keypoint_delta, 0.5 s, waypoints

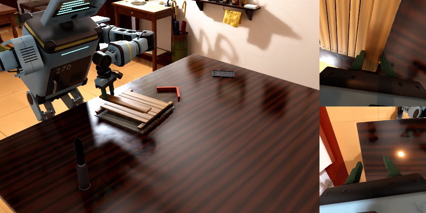R -747 722 1133, 0 100 0, 54 0 84, 58. L -265 793 1485, 7 99 10, -54 12 -83, 43. Base. Camera 920, 0 50 87, 100 0 0

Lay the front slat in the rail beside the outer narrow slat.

R500500500 L500500500503499504498500496 B480457500
